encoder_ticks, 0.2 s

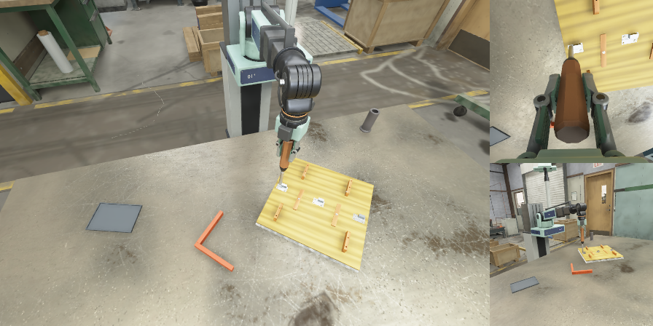R joints 10 97 71 71 0 -96 40, 641 -106 185, 1 0 -100, 77 64 1, 27. Torso joints 605. Base. Camera 1029 -334 670, -61 16 -77, 26 96 -1
2165,3156,71,71,2051,952,2504,27,605,0,0,2048

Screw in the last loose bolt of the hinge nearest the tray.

2166,3156,70,70,2049,954,2503,10,605,0,0,2048
